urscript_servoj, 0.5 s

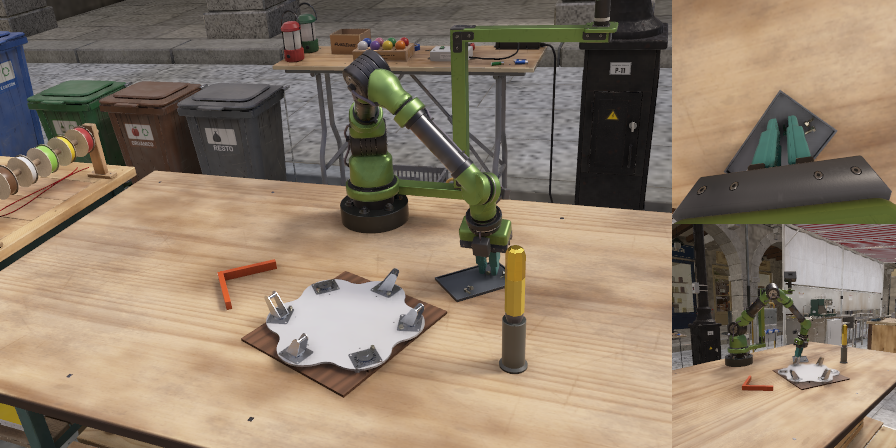R joints -20 43 41 105 -32 60 51, 199 328 21, -30 1 -95, 3 100 0, 14. Camera 1436 589 783, -80 -39 -45, -39 92 -10
servoj([-0.3414, 0.7549, 0.7191, 1.8388, -0.5635, 1.0394, 0.8969])
rq_move(216)

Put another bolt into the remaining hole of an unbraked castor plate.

servoj([-0.2277, 1.0278, 0.7653, 1.5635, -0.4999, 1.4756, 0.5135])
